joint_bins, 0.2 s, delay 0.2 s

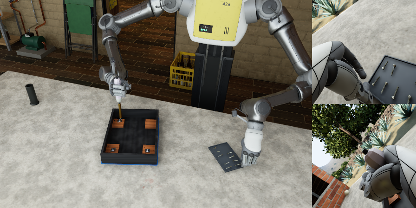R joints 8 69 -44 108 38 29 106, 552 -284 223, 11 99 4, 99 -11 4, 0, tips 23 65 114, 22 44 69, 5 44 69, -11 40 64. L joints 29 44 -53 103 16 -66 70, 642 236 27, 1 -5 -100, -99 -10 0, 1, tips 18 -38 122, 19 -64 124, 7 -47 80, -11 -43 71. Torso joints 755. Base. Camera 1455 127 863, -77 -25 -59, -32 95 0

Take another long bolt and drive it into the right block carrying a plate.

128 126 127 127 128 128 127 0 128 128 128 128 128 128 129 128 128 128 128 128 128 128 128 128 128 128 128 3 128 128 128 128 128 128 128 128 128 128 128 128 128 128 128 128
